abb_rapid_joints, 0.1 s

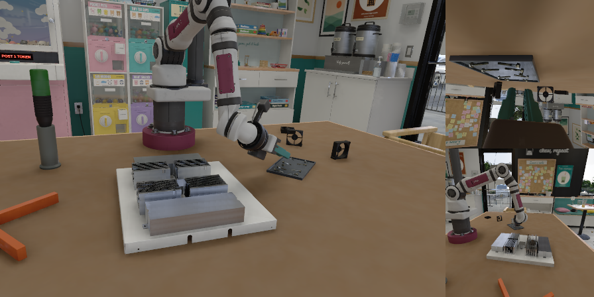R joints -3 61 102 42 82 -6, 310 227 41, -31 84 -45, -94 -35 0, 12. Camera 949 -277 298, -85 43 -30, 43 90 5
MoveAbsJ [-3.5,60.8,102.3,42.5,82.1,-5.9], vmax, fine, tool0;
g_MoveTo 12.0;

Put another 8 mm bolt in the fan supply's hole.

MoveAbsJ [-2.7,64.2,100.3,42.4,84.7,-8.8], vmax, fine, tool0;
